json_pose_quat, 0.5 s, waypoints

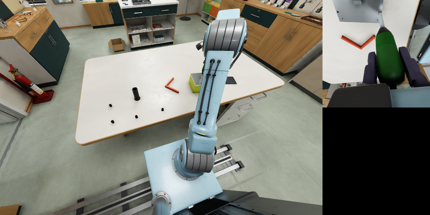R 523 -293 1021, -1 18 -98, -100 -9 0, 36. Base. Camera 9 163 1407, 55 -17 -82, -30 -95 0
{"arm": {"position": [0.523, -0.293, 1.021], "rotation": [0.062, -0.736, 0.671, 0.064], "gripper": 0.036}, "base": [0.000, 0.000, 0.000]}

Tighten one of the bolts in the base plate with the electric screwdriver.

{"arm": {"position": [0.522, -0.292, 1.020], "rotation": [0.062, -0.737, 0.670, 0.061], "gripper": 0.027}}
